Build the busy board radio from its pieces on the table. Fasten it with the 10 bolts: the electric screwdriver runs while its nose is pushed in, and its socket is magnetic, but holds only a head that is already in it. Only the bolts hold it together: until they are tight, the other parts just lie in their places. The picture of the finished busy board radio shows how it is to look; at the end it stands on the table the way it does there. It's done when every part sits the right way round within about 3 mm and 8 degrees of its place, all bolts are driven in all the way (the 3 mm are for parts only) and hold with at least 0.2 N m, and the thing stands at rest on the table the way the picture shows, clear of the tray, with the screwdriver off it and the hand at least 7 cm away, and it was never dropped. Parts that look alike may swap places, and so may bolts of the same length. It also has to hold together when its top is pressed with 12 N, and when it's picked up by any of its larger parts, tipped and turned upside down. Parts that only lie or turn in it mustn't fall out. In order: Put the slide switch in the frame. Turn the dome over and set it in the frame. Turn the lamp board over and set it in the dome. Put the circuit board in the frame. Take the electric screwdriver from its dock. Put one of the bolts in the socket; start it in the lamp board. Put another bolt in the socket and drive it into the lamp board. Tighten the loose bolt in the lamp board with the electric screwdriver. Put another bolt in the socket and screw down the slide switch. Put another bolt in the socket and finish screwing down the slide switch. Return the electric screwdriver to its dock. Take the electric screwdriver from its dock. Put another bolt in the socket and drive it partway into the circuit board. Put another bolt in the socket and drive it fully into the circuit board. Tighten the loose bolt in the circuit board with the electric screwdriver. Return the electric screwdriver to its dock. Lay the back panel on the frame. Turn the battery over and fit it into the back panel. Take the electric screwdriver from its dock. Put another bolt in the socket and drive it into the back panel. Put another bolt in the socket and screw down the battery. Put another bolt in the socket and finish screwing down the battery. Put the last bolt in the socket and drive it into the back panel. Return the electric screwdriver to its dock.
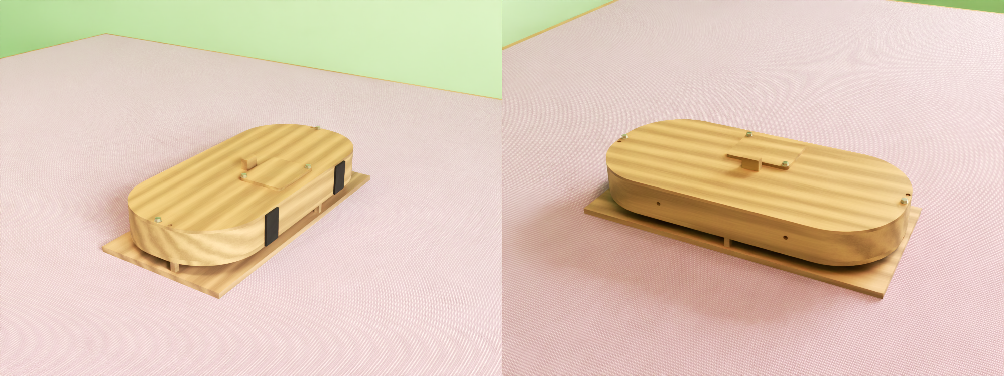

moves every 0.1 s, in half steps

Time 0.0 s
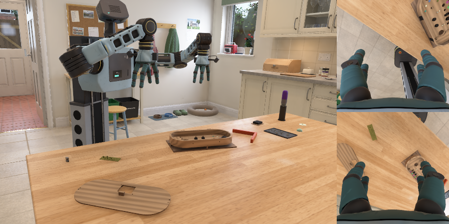C514 R477536520499600500544500590112t519434631i519566631m481566631r481434631e419514487 L548543617501600500456501410112t519566631i519434631m481434631r481566631e519520680

R498500501 L498498501
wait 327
L496500497498500501500
L492504491494502501500
L485508481485504506500
L478512469475506509500e495504512
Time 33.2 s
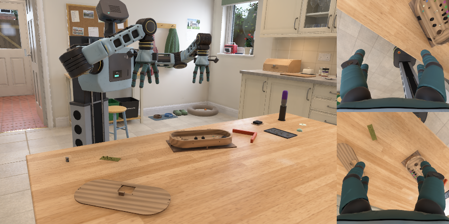C514 R477536520499600500544500590112t519434631i519566631m481566631r481434631e419514487 L547544616499600497455497411112t519566631i519434631m481434631r481566631e519521680

Re503500501 L467514454467508514500
L458512441456508520500e490504524
Re505508502 L445508430447506525500e489508529
R498496501 L437494421437502531500e486502536
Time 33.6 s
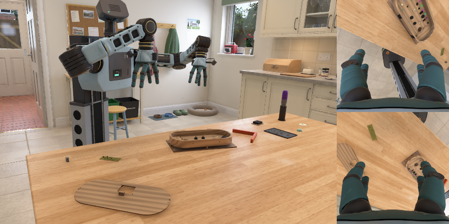C514 R477535520499600500544500590112t519434631i519566631m481566631r481434631e418513487 L541546606489596475453473416112t519566631i519434631m481434631r481566631e517522684

L429480414429496537500e483512539
L428458412423490546500e480514541
L432438416418480553500e475514546
L447418422415468561500e473512550
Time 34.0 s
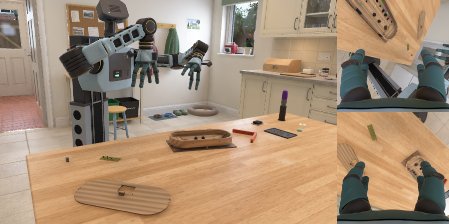C514 R477535520499600500544500590112t519434631i519566631m481566631r481434631e419514487 L528540590470572437468431435112t519566631i519434631m481434631r481566631e514524690

L471402436415456569500e469512552
L506396453417442577500e466512554
Re500496500 L547400474423428584500e461508554
L587420495434416590500
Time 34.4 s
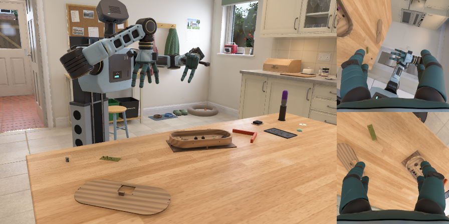C514 R477535520499600500544500590112t519434631i519566631m481566631r481434631e419515487 L527522579475521405519405474112t519566631i519434631m481434631r481566631e509525699

L617438508443410599500e473506534
L635460507452408607500
L640492504462408616500e510508485
L629536505474410620500
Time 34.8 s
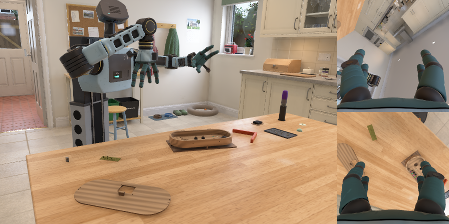C514 R477535521499600500544500590112t519434631i519566631m481566631r481434631e419514487 L550512580525491404571434525112t519566631i519434631m481434631r481566631e506526703

L603580511486416627500
L563602518494424636500e529512458
L523602528492430645500
L488596539492436649500
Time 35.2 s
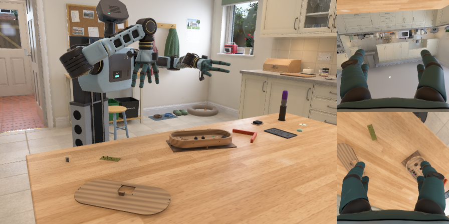C514 R477536520499600500544500590112t519434631i519566631m481566631r481434631e419514487 L565528583563521425576500564112t519566631i519434631m481434631r481566631e510527697

L454588549496440644500
L428578556504446638500
L419578576515448629500
L427578607526446621500e497476506
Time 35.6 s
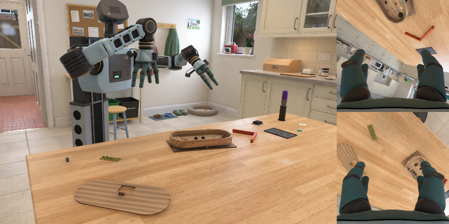C514 R477535520499600500544500590112t519434631i519566631m481566631r481434631e419514487 L558542591551564442536545582112t519566631i519434631m481434631r481566631e512526695

L442576638533442612500e488470523
L448560648535442604500e481468531
L446540641532446594500
L444516621528452583500e482478526
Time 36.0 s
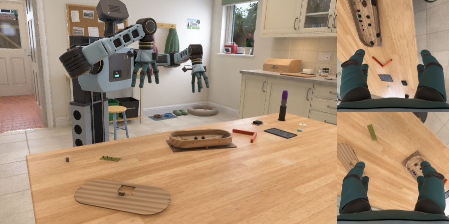C514 R477535521499600500544500590112t519434631i519566631m481566631r481434631e419514487 L546555616509595470472531591112t519566631i519434631m481434631r481566631e508521700

L446502599523462570500
L453492579518470556500
L462488558514478545500
L472490541509484532500
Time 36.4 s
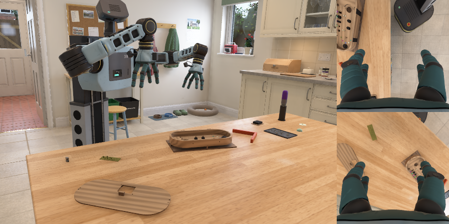C514 R477535521499600500544500590112t519434631i519566631m481566631r481434631e418513487 L537556632479595479448507585112t519566631i519434631m481434631r481566631e505519704

L483492523506490519500e497492504
Re503504501 L490496510503496510500
Le503494496
Re504508503
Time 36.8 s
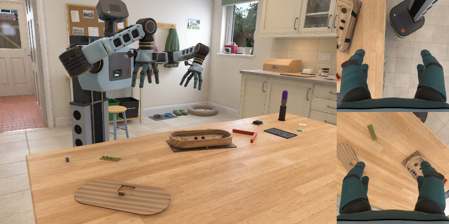C514 R477536521499600500544500590112t519434631i519566631m481566631r481434631e418513487 L535555635472594480444500583112t519566631i519434631m481434631r481566631e505519705

Le502492499
Re503508501 L498500501
Le500490500
hold
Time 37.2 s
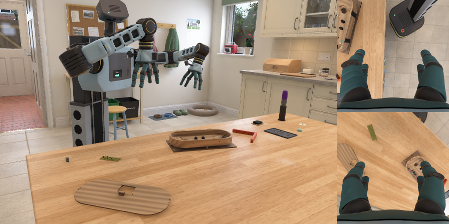C514 R477535521499600500544500590112t519434631i519566631m481566631r481434631e418513487 L535555635471594480444500583112t519566631i519434631m481434631r481566631e505519705

R498500505503496498500
R498506513510488497500
R499506523516478496500e492504498
R500508537524468493500
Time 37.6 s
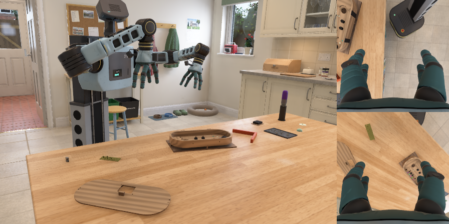C514 R477536522500600504539496592112t519434631i519566631m481566631r481434631e417513486 L535555635471594480444500583112t519566631i519434631m481434631r481566631e505518705

R501508550533458489500e485504497
R500506562541450484500
R501500571549442477500e474506494
R501490580556438469500e469508494 Le502496499
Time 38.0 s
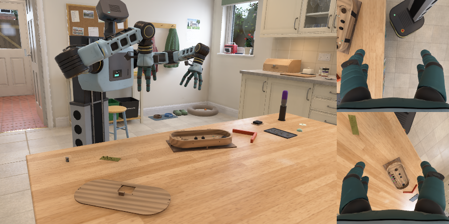C514 R478538532504596526511473596112t519434631i519566631m481566631r481434631e414515486 L535555635471594480444500583112t519566631i519434631m481434631r481566631e505518705

R502480586562438459500e464506493
R505466591567440448500e460512495 Le502506499
R511448588569446436500e456512495
R516430581572454425500e452512497
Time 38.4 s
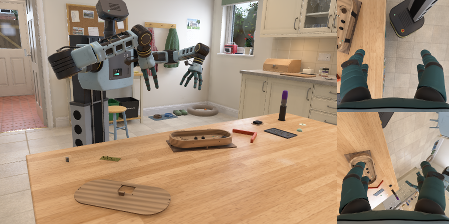C514 R480533549512577562467444576112t519434631i519566631m481566631r481434631e408516485 L535555635471594480444500583112t519566631i519434631m481434631r481566631e505518705

R525414564573468413500 Le502502499
R535400542568486404500e444510499
R549396514562508398500 Le503510496
R562394479552532397500e435494502
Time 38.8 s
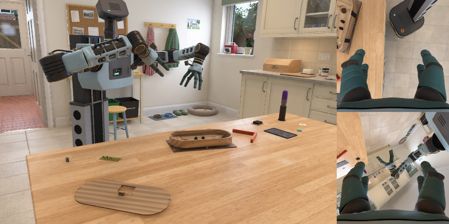C514 R487516558532535588428449547112t519434631i519566631m481566631r481434631e400519484 L535554635471594480444500583112t519566631i519434631m481434631r481566631e504516705

R571408442539554402500 Le503512496
R579426400523576414500e433490508
R578460365505594431500 Le502508499
R571498336485608453500e433486512
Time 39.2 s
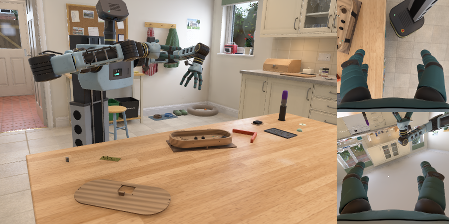C514 R499502548565496576426476562112t519434631i519566631m481566631r481434631e390519485 L535555635471594480444500583112t519566631i519434631m481434631r481566631e505517705

R563524322483612482500 Le503510496
R558526325499610510500e480488505
R545530335518604529500
R524552351530598545500
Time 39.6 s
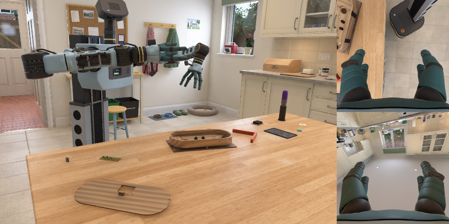C514 R512504513598493516483484597112t519434631i519566631m481566631r481434631e384518486 L535555635471594480444500583112t519566631i519434631m481434631r481566631e505518705

R497572368531590556500
R468590390529582564500e531510494
R442602413529574571500 Le500494500
R429624434546564577500e531510494
